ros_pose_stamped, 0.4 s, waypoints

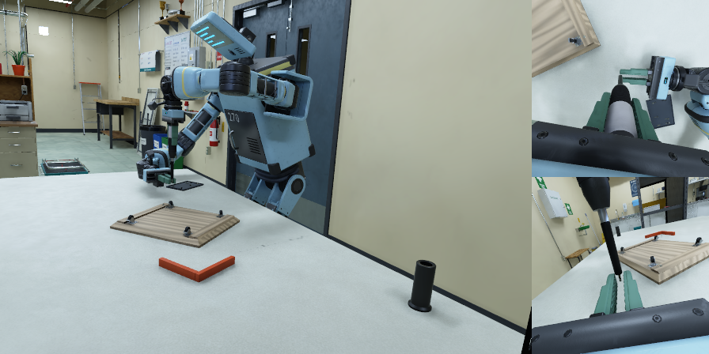R 452 90 77, -18 98 -4, 98 18 1, 12. L 450 99 231, 0 1 -100, -1 -100 -1, 31. Base. Camera 966 1506 419, -55 -81 -20, -83 55 6
right_pose: {position: {x: 0.4518, y: 0.0902, z: 0.0775}, orientation: {x: -0.460, y: -0.554, z: -0.448, w: 0.530}}
right_gripper: {position: 0.0117}
left_pose: {position: {x: 0.4496, y: 0.0989, z: 0.2313}, orientation: {x: -1.000, y: 0.004, z: 0.002, w: 0.003}}
left_gripper: {position: 0.0312}
base: {forward: 0.0000, left: 0.0000, turn_left: 0.000}

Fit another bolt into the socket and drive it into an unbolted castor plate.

right_pose: {position: {x: 0.4517, y: 0.0901, z: 0.0776}, orientation: {x: -0.460, y: -0.554, z: -0.448, w: 0.530}}
right_gripper: {position: 0.0115}
left_pose: {position: {x: 0.4498, y: 0.0991, z: 0.2582}, orientation: {x: -1.000, y: 0.004, z: 0.003, w: 0.002}}
left_gripper: {position: 0.0003}
base: {forward: -0.0001, left: 0.0000, turn_left: 0.000}
